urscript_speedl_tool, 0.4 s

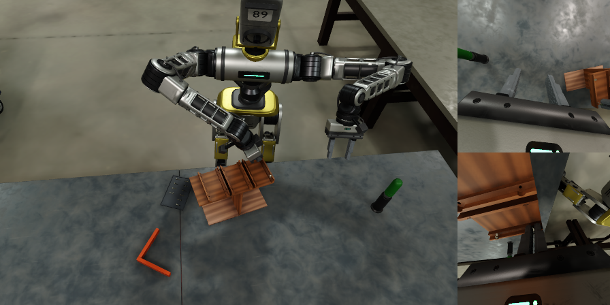R 133 902 698, 42 89 18, -37 -2 93, 5. L 394 818 644, -2 91 -42, -100 0 4, 50. Base. Camera 1880, 2 78 62, 100 -3 0

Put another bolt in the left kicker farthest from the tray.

speedl(in_tool([0.004, 0.000, 0.009, 0.00, 0.00, 0.00]), a=5) # right
rq_move(255) # right
speedl(in_tool([0.000, 0.000, 0.000, 0.00, 0.00, 0.00]), a=5) # left
rq_move(139) # left
set_base([0.000, 0.000, 0.000])
